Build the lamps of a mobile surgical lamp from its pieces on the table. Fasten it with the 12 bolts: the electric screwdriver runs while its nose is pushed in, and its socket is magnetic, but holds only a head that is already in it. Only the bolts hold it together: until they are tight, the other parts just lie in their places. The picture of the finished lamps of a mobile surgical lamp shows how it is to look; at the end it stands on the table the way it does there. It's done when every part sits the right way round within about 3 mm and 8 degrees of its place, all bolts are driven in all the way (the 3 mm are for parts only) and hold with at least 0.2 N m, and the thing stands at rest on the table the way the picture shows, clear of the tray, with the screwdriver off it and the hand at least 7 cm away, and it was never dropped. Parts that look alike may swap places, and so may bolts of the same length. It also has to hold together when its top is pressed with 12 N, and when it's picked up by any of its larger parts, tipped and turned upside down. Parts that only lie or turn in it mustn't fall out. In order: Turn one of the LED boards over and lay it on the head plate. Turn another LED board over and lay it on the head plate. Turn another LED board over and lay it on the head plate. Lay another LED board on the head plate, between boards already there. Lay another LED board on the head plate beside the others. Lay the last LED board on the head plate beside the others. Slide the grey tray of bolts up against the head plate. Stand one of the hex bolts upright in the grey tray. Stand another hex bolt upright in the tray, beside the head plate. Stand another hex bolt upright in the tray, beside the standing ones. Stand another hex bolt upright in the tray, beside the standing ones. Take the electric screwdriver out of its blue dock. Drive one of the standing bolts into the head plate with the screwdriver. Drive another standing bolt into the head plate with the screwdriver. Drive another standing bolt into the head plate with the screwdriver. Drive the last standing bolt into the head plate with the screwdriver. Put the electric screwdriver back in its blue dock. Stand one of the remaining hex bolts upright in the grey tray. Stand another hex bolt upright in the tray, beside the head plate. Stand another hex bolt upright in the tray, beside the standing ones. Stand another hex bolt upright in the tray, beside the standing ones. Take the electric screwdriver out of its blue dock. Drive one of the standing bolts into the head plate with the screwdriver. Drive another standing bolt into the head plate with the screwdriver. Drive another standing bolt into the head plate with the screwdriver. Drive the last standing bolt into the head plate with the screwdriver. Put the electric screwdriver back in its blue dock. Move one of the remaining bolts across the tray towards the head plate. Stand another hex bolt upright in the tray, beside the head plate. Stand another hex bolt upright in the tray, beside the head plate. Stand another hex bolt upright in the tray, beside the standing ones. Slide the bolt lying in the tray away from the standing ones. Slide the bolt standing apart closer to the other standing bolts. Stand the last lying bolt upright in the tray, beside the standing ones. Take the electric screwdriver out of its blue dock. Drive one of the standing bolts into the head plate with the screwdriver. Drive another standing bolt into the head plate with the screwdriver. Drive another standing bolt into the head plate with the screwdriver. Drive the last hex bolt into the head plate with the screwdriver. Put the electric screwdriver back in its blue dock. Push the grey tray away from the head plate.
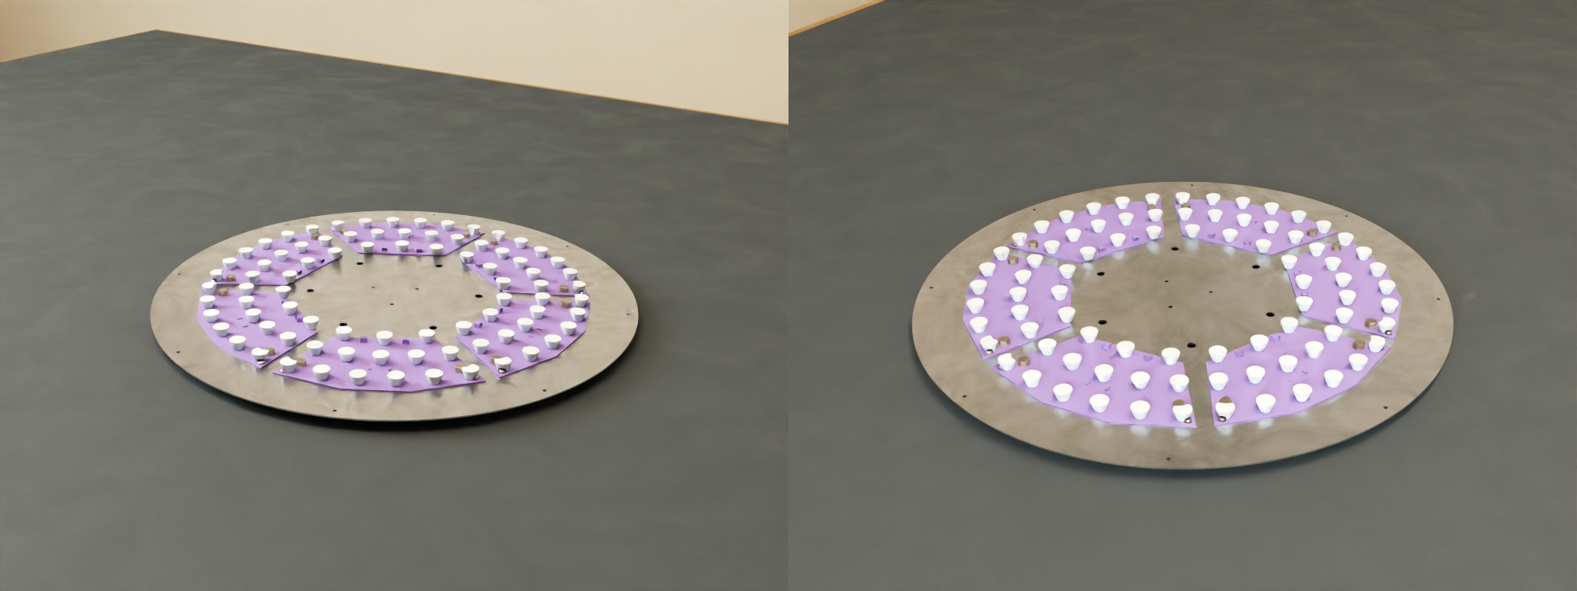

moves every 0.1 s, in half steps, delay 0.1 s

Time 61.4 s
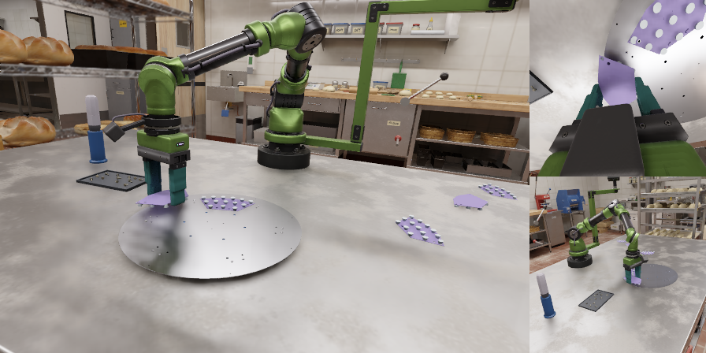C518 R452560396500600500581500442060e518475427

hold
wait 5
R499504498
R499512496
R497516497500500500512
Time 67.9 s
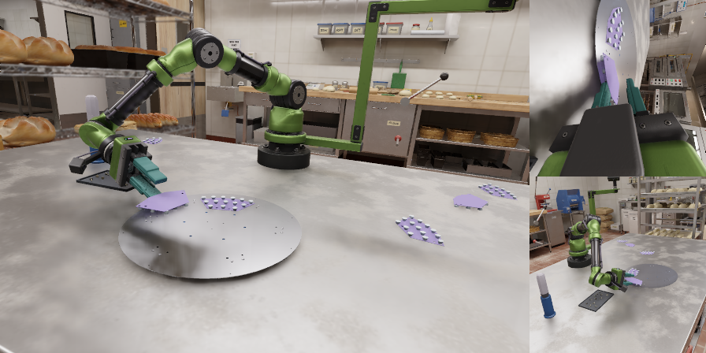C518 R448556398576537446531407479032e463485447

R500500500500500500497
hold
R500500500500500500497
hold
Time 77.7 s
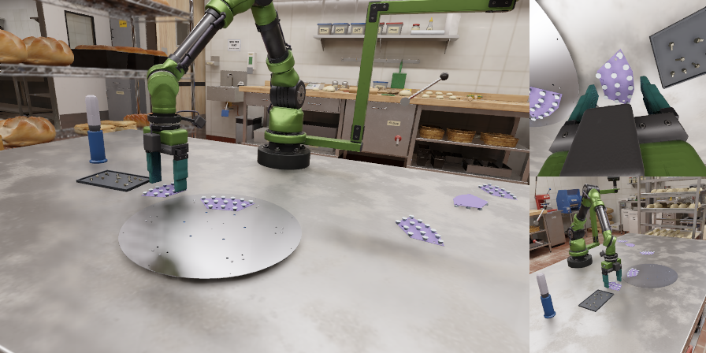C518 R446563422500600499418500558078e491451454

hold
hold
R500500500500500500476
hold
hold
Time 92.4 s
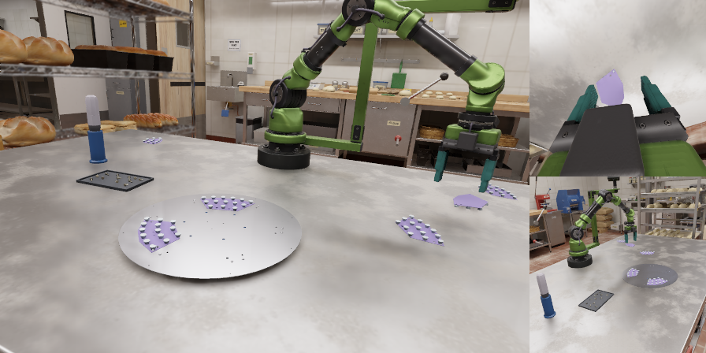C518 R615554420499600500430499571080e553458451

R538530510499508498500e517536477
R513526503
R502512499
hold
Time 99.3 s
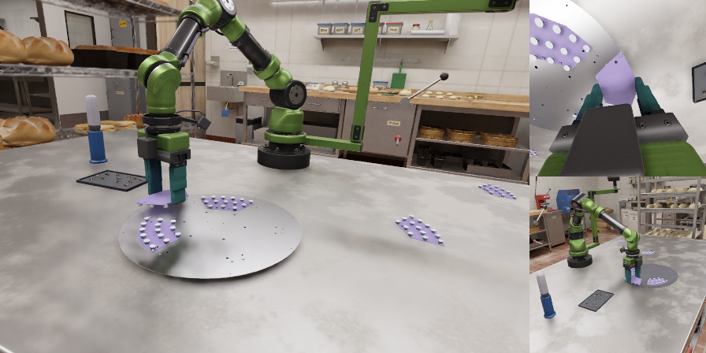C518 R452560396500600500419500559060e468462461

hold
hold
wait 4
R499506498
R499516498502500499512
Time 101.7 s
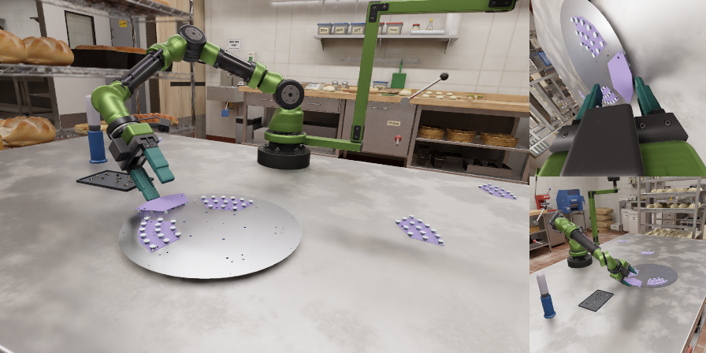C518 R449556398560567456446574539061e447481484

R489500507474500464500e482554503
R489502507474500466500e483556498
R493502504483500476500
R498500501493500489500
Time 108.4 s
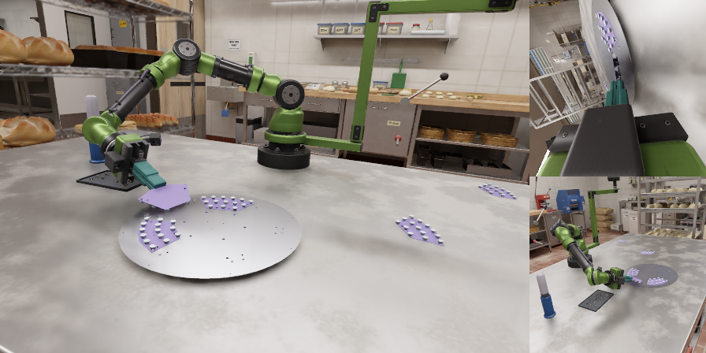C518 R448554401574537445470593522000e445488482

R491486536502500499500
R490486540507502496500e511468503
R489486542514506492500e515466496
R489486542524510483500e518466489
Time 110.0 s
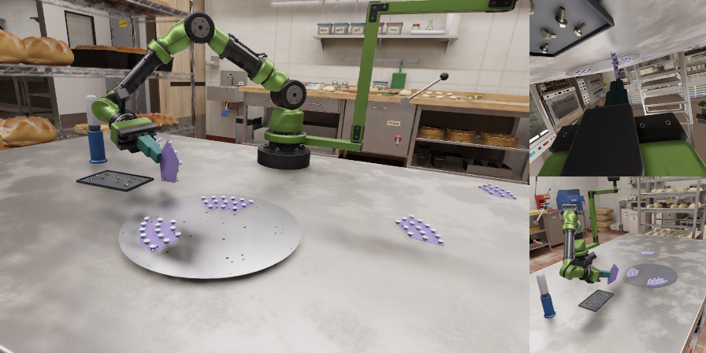C518 R442547425574540446566475571000e456472469

R498508499568538451500
R498510499566536453500
R500510500563534456500
R500512500558532460500
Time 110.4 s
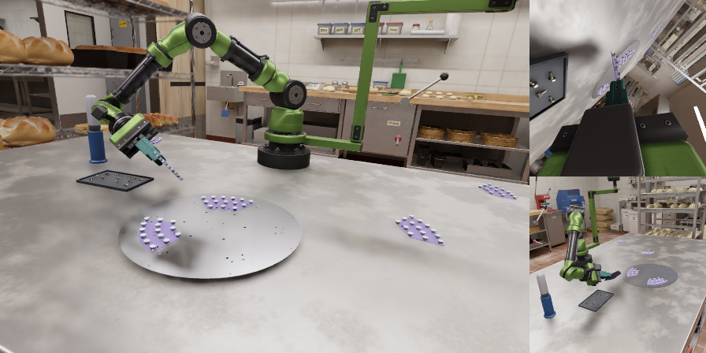C518 R441549425574541446563430534000e457474464

R500514500554530461500
R498516501549526466500
R498518501540522473500
R500520500530518480500
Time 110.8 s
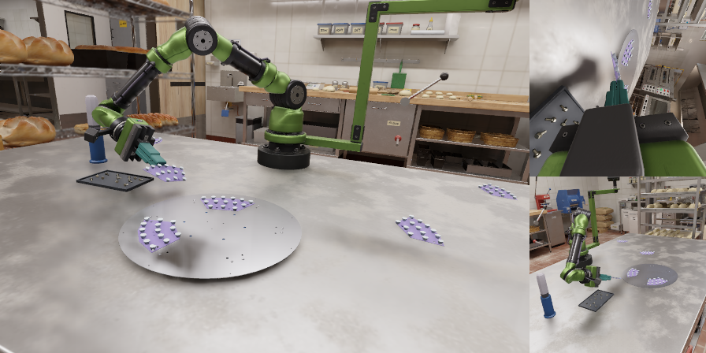C518 R441552425573542446544411490000e459478458

R502520499519512487500
R502522499511506493500
R500524500
R498520501
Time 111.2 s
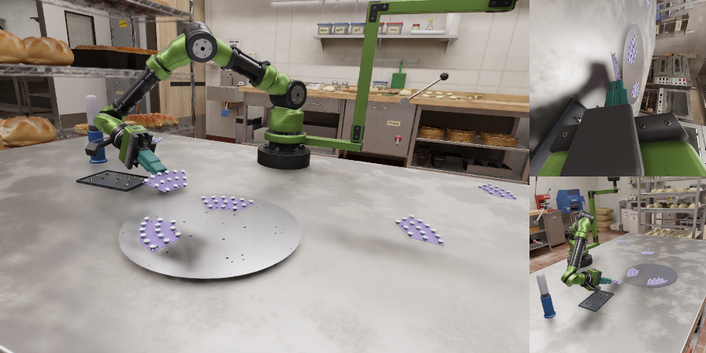C518 R441556425573542446534409475000e459482454

R498514501500500500510
hold
hold
hold
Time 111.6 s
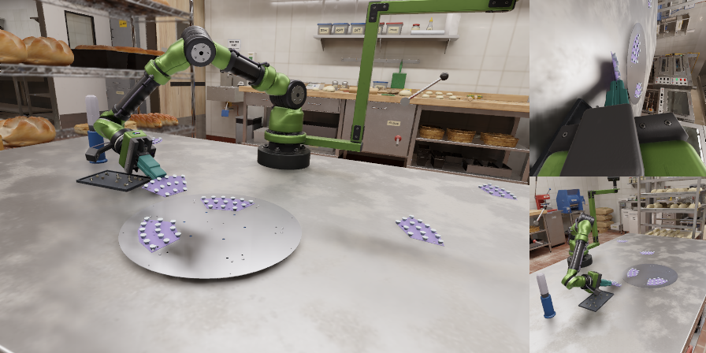C518 R441559425573542446534409475000e458484454

hold
hold
hold
R500506500
R500510500
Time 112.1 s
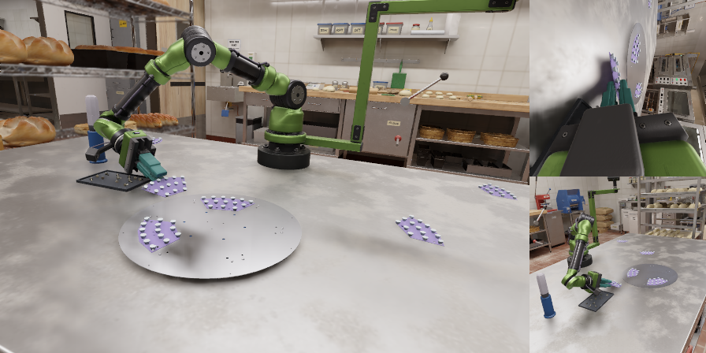C518 R441559425573542446534409475010e458484454

R500512500
R498510501
R499506502501500502500
R497502503504500507500
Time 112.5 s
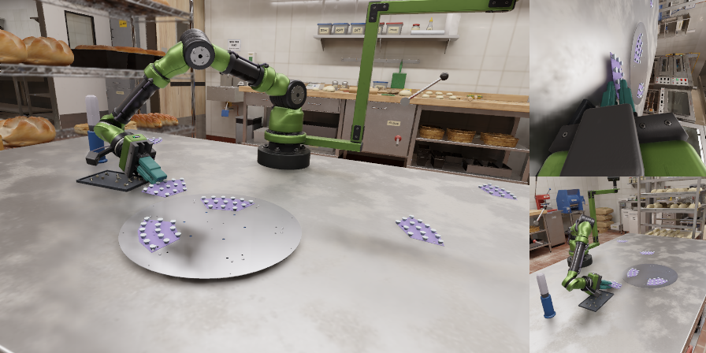C518 R441561426573542446534409475010e457486454

R493500506512500515500
R490500509519500524507
R493498504520500530500
R498496501520500530514
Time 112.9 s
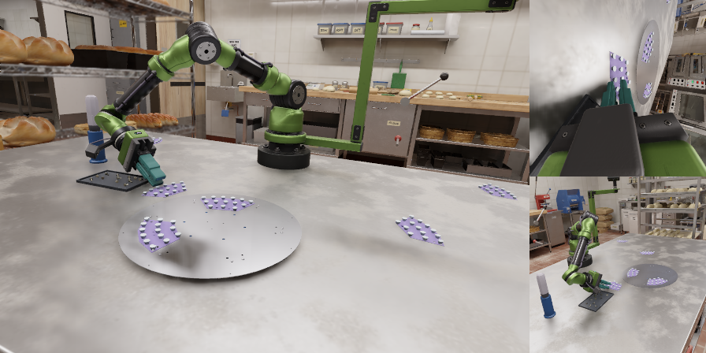C518 R439561427566557451546418467010e462482450

R502496499522500527500
R501496498522500527518
R505494495520500530500
R509496494523500533516
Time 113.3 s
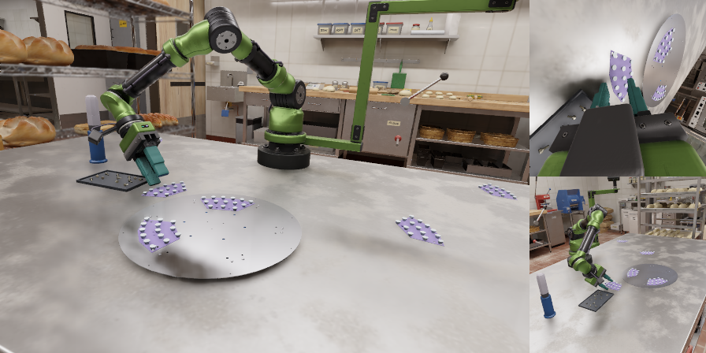C518 R440560426549579463564438453035e478475440

R514496490528500536500
R516498490532500541518
R518500489533498545500
R518504489532498543513
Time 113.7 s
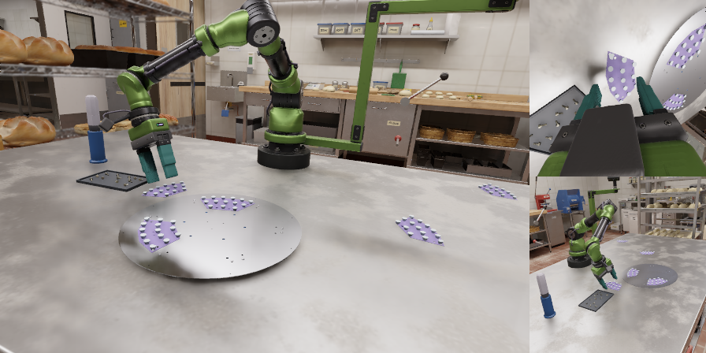C518 R442560424526594480576467444067e495472433

R514506490529500538500
R511506493523500531500
R507504496511500518500
R502500499503500505500
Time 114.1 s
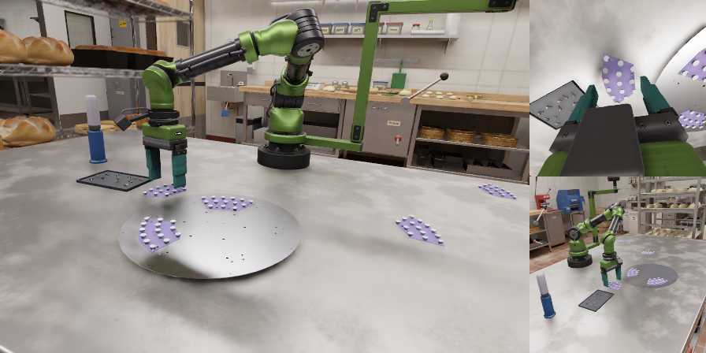C518 R445561422500600499581499441078e518478426

hold
hold
R502502499
hold
hold
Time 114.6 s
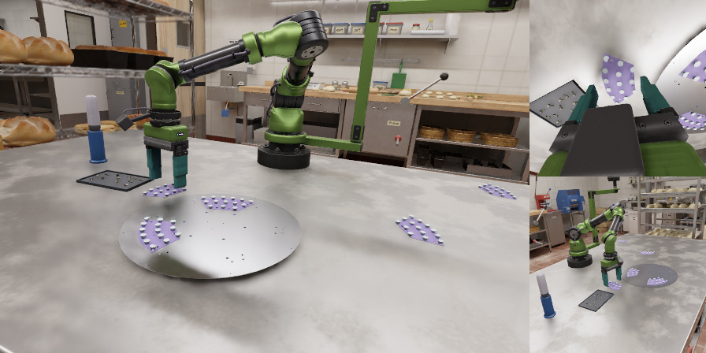C518 R445560422500600499581500441078e519478425

hold
hold
R499504498
R499514498
R499520498502502499500
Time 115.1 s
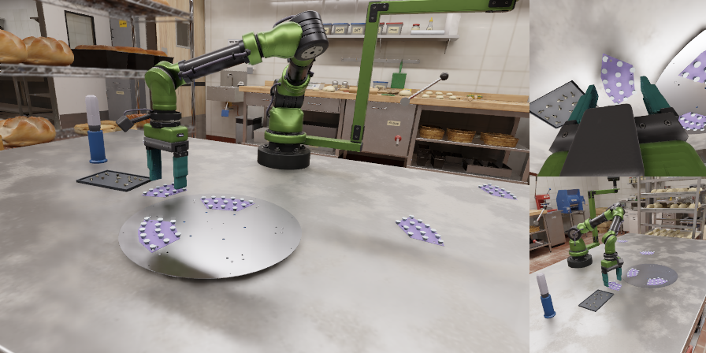C518 R445562422500600499581500441078e519479425

R499518498
R499512498
R500506500
hold
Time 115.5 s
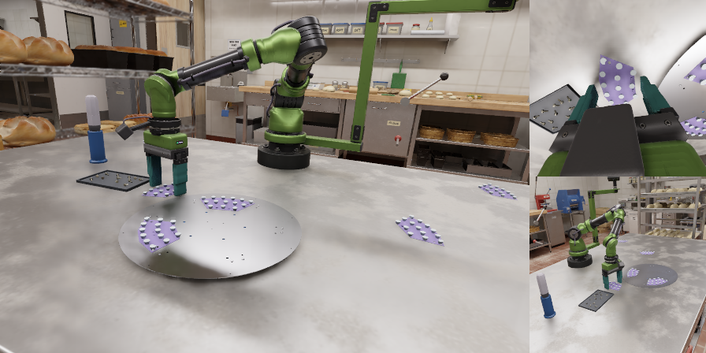C518 R445565422500600500580500440078e519481424

hold
R500500500500500500476
hold
hold
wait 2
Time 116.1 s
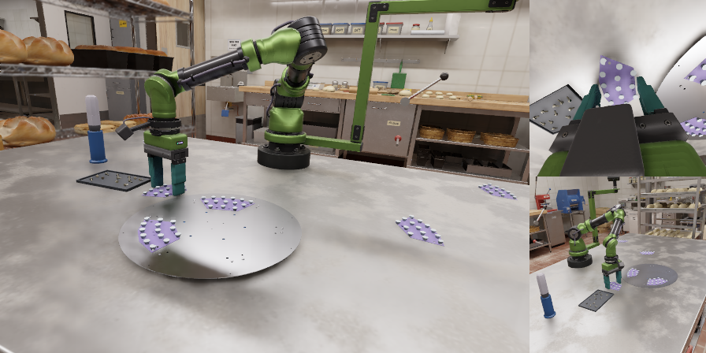C518 R445565422500600500580500440060e519481424

hold
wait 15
R500490500
R502474499500498500500
R510462489500484500500
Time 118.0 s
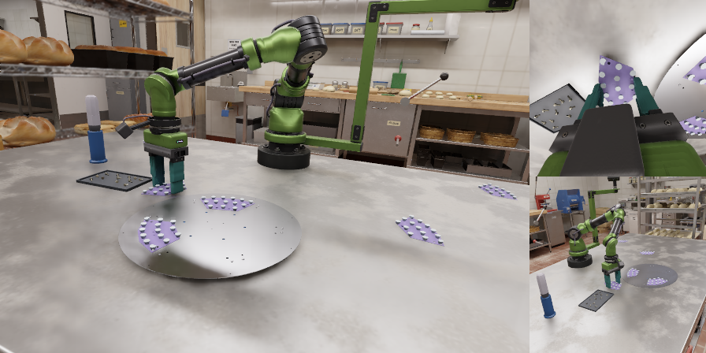C518 R446562422500600500580500441056e519480425

R525458469500456500500
R539466452500430500500
R548480446500418500500
R551492443500416500500e526476518
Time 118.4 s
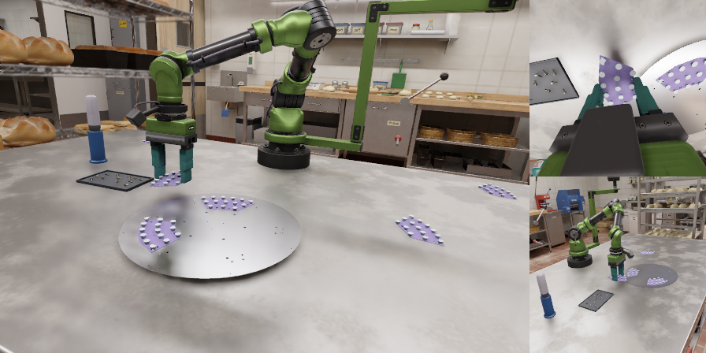C518 R453555413500600500598500482056e525471430

R551498443499416498500
R551502443499414498500
R549500445500414500500
R549500445500414500500
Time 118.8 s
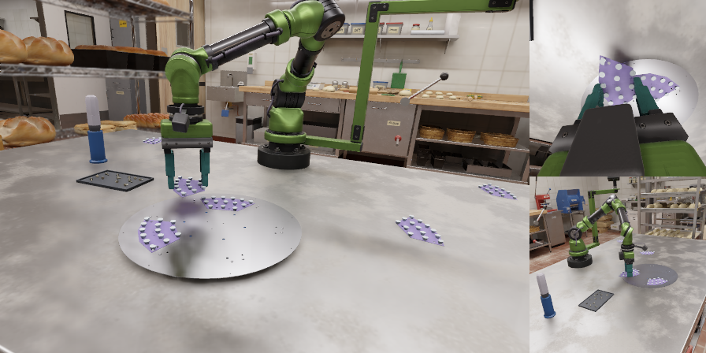C518 R464555401500600500589500546056e528467433

R547500444500416500500
R549500443500416500500
R551498443500414500500e503498503
R548496441498414499500
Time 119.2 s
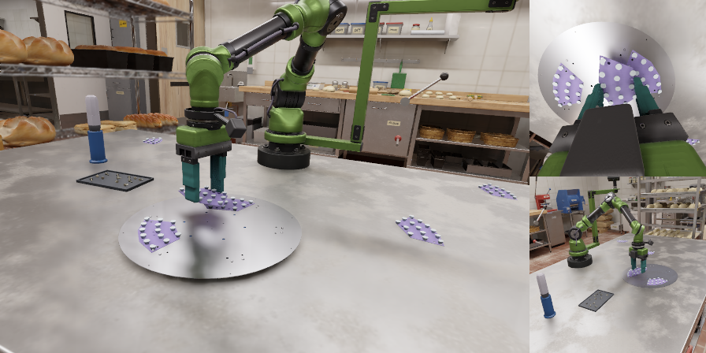C518 R474555390500600500551500586056e528465434

R549498443499414498500
R549500445500416500500
R551500445498416501500
R549500443498414501500
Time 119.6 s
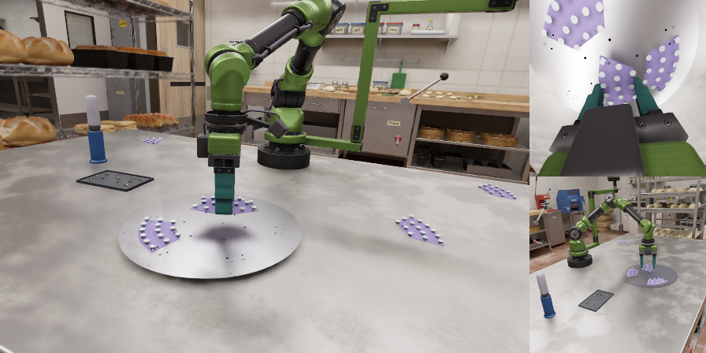C518 R485555377500600500488500599056e528465434

R547500444500414500500
R544502447500420500500e495524483
R541510452499430498500
R532520465499446498500
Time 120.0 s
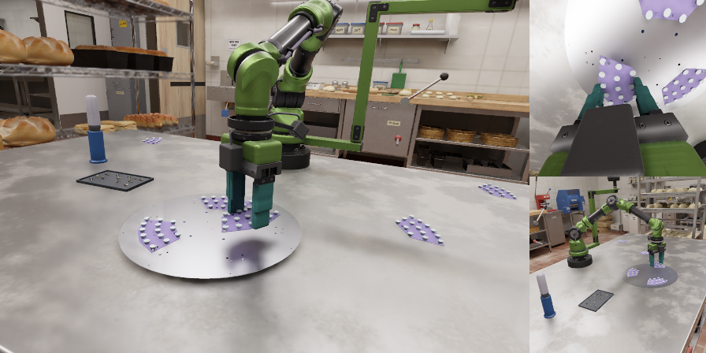C518 R496556364500600500428500569056e526470431

R516528481500472500500
R506526492498490501500
R501514498
R500504500500500500500
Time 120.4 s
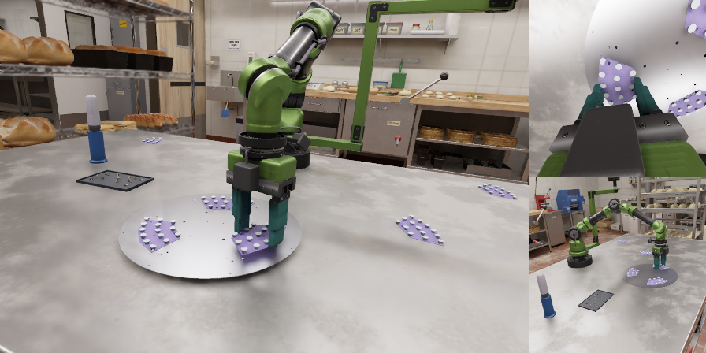C518 R498560362500600499419501559056e525473429

hold
hold
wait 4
R499502502
R499508504
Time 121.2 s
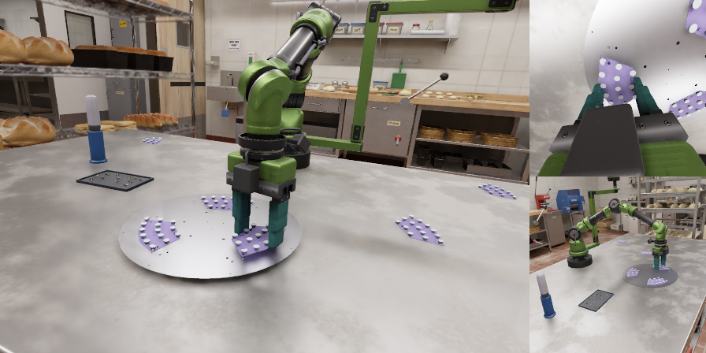C518 R498561362500600499419501559056e525473429

R499512504
R499512504
R499508502
hold
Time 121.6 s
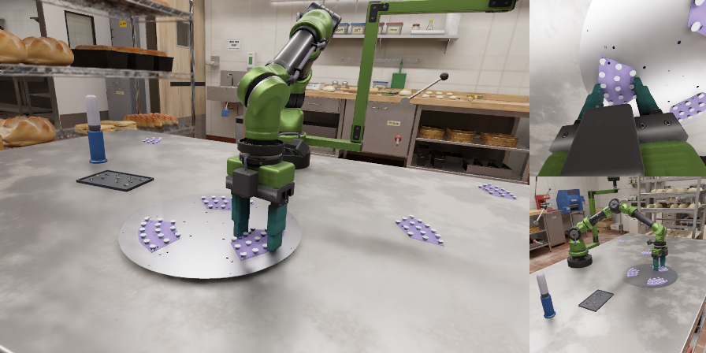C518 R498563363500600499419501559056e525473429

R498502501
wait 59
R498500501500500500511
hold
hold
hold
hold
hold
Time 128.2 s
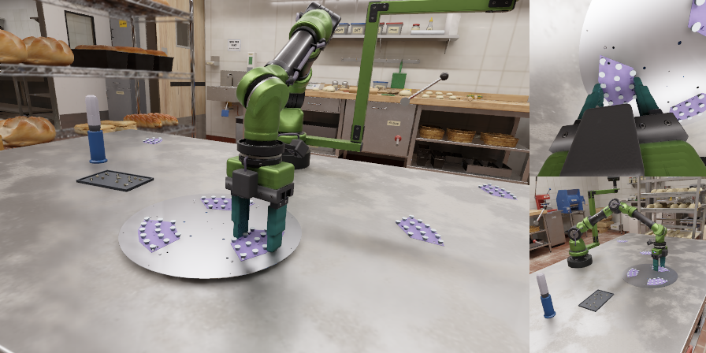C518 R498563363501600499419501559056e525473428

R500502500
hold
R502500499
R504486499500498500500
R506468500500494500513
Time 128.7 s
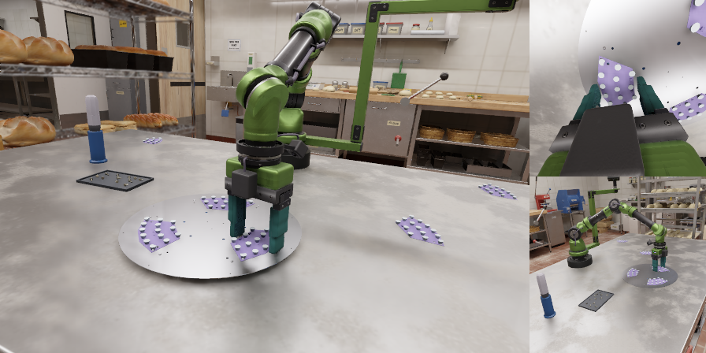C518 R497563363500600499419501559067e525473428

R520460505500470500500
R544468511500438500500
R560482515500418500500
R562492516500412500500
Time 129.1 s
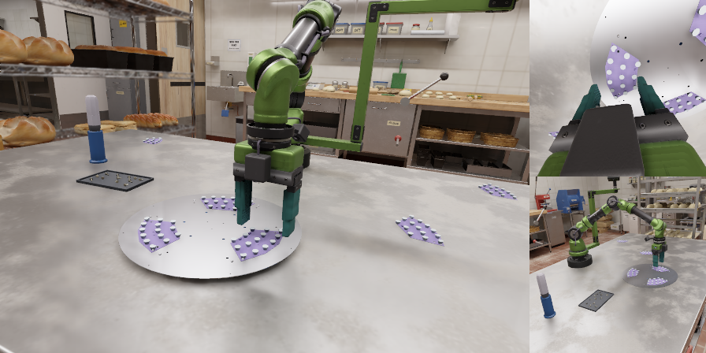C518 R503556364500600499407501538076e526468432

R562498516500410500500
R565498518501408502500
R563498520501408502500e515482519
R563500520500410500500
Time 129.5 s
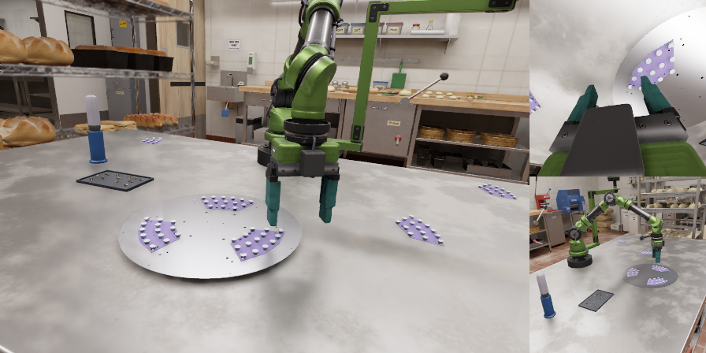C518 R516555368500600499404500471080e528462436

R563500520502410499500
R563496518502410499500
R562494516500410500500
R562496516500410500500
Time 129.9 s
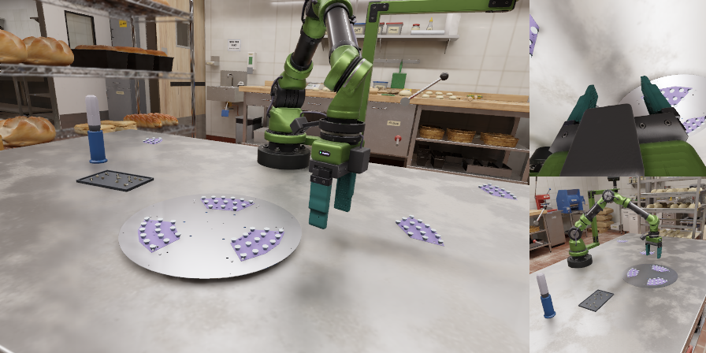C518 R530555372500600500445500417080e530459440

R563498518500410500500
R562498516500410500500
R560498515500410500500
R560500515500410500500e509500502
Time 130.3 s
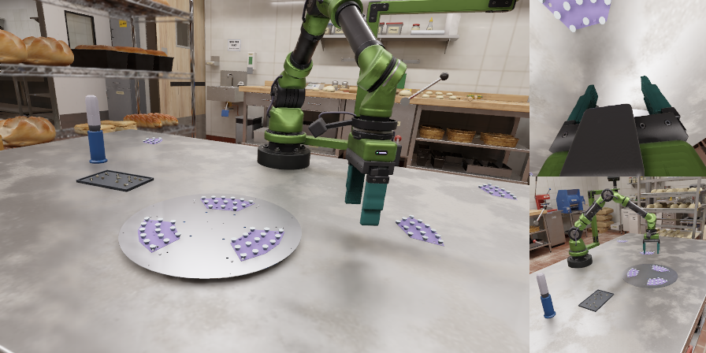C518 R544554376500600500510500400080e530457442

R562498516500408500500
R565498518502408499500
R565498518502410499500
R564498516499410498500
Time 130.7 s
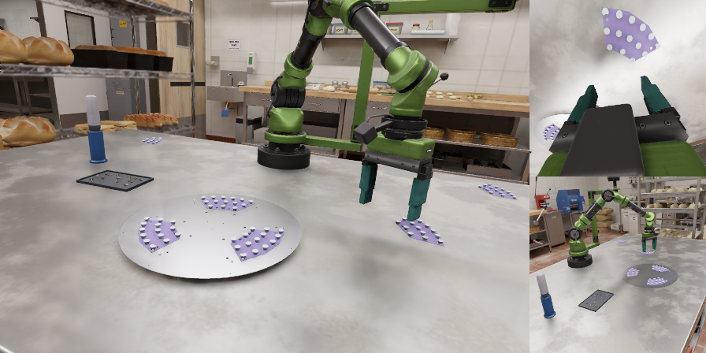C518 R559554380500600500577500436080e532458441

R562502514499412498500
R556508514500418500500
R540520512500440500500
R523532508500468500500
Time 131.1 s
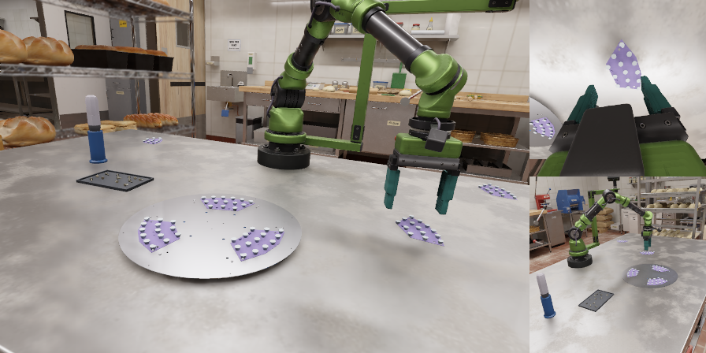C518 R571554383500600500599500488080e534459440

R508530506500488500500
hold
hold
R499500498
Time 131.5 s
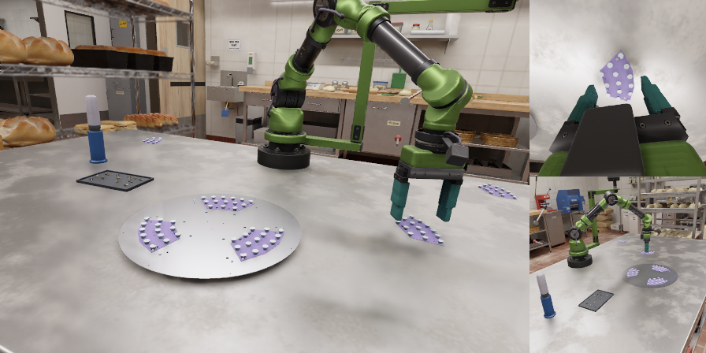C518 R574559384500600500600500503080e535462438

hold
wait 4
R502508499
R501520498e509508495
R501524498
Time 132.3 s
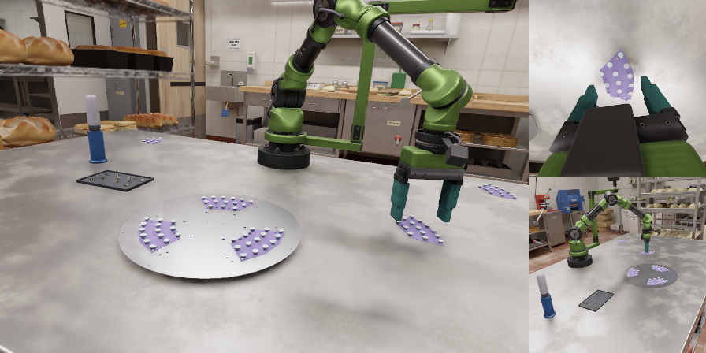C518 R574561384500600500600499503080e536463438

R501522498500498500500
R501514498
hold
hold
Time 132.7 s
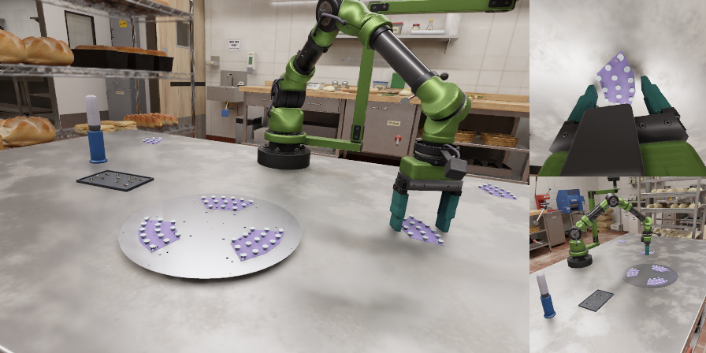C518 R574564383500600500600500504080e536465437

R500500500500500500474
hold
hold
hold
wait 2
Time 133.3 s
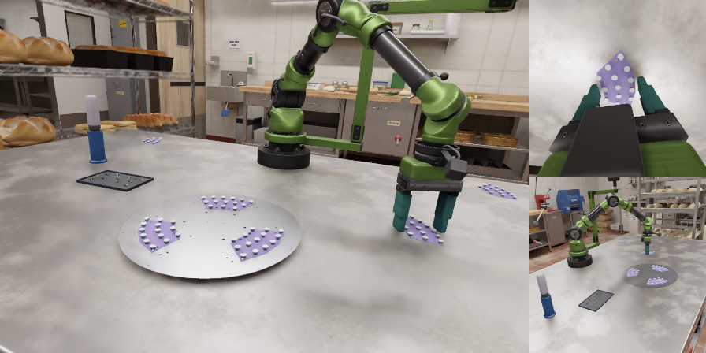C518 R574564383500600500600500504062e536465436

hold
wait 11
R500496500
R498480501500502500500
R489462497500506500500
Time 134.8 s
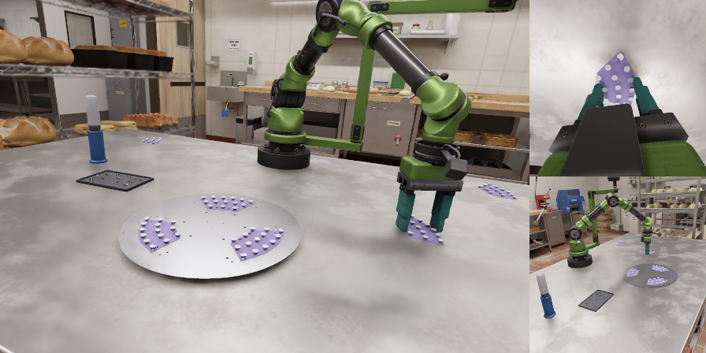C518 R574564383500600500600500504056e536465437

R458458489500520500500
R426462479500536500500
R405478472500546500500
R400494467502552499500
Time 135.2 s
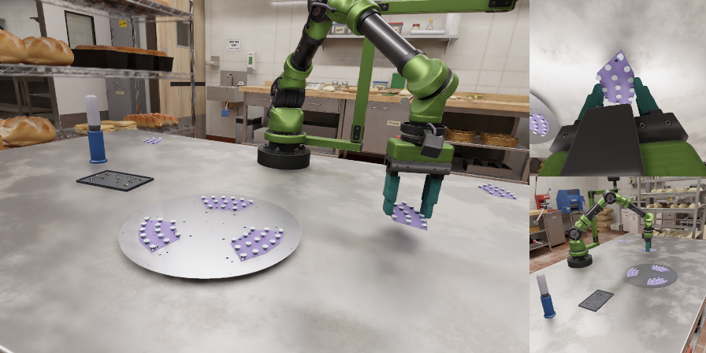C518 R563555380501600500599499485056e532460439

R398502465500552500500
R396504468500552500500
R397500470500552500500
R397498470500552500500
